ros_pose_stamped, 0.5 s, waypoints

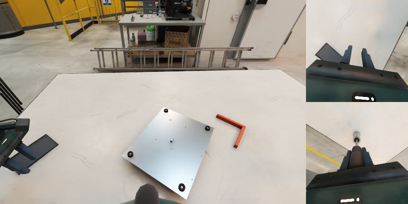R 247 -690 225, -1 -1 -100, 77 -64 0, 30. L 322 351 127, 0 -18 -98, -100 -1 0, 30. Base. Camera 114 -3 529, 76 -3 -65, -3 -100 0
right_pose: {position: {x: 0.2469, y: -0.6904, z: 0.2254}, orientation: {x: 0.905, y: 0.426, z: -0.007, w: 0.004}}
right_gripper: {position: 0.0304}
left_pose: {position: {x: 0.3224, y: 0.3515, z: 0.1271}, orientation: {x: 0.708, y: -0.700, z: 0.063, w: 0.062}}
left_gripper: {position: 0.0297}
base: {forward: 0.0000, left: 0.0000, turn_left: 0.000}

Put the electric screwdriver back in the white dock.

right_pose: {position: {x: 0.2471, y: -0.6908, z: 0.1586}, orientation: {x: 0.905, y: 0.426, z: -0.007, w: 0.004}}
right_gripper: {position: 0.0013}
left_pose: {position: {x: 0.3224, y: 0.3516, z: 0.1270}, orientation: {x: 0.708, y: -0.700, z: 0.063, w: 0.062}}
